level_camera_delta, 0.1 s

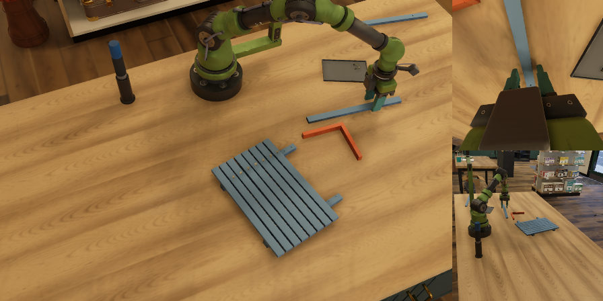R 447 1146 987, 0 100 0, -27 0 96, 38. Camera 1171, 0 82 57, 100 1 0

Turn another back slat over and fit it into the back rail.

R499506500
